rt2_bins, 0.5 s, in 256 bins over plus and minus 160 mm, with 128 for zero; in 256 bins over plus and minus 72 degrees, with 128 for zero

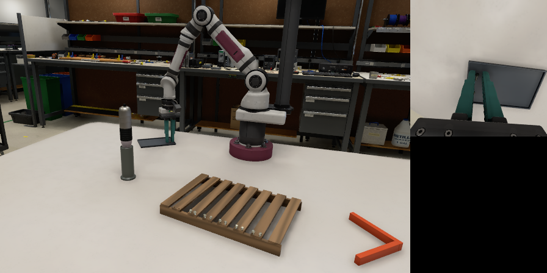R 10 -344 20, 0 0 -100, 64 -77 0, 12. Camera 1126 136 428, -91 -27 -31, -29 96 3

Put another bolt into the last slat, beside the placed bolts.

0 129 127 129 128 128 128 216
